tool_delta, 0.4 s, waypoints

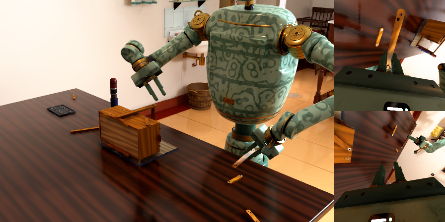R -25 464 1384, 51 69 -51, 81 -58 3, 25. L 301 631 1228, -47 74 48, -61 -66 43, 13. Base. Camera 757, 0 36 93, 100 -1 0

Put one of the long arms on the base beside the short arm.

R468540499469478513503 L521599514453499525487
